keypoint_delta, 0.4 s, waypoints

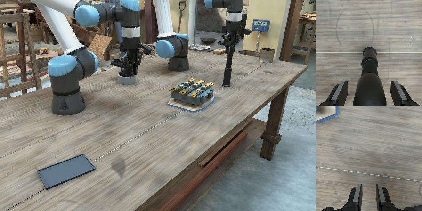R -110 349 1118, 1 100 -1, -53 0 -85, 20. L 389 314 1394, 1 100 -1, -65 0 -76, 60. Camera 520, 0 42 91, 100 -1 0

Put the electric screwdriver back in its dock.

L500494499497501498503500505
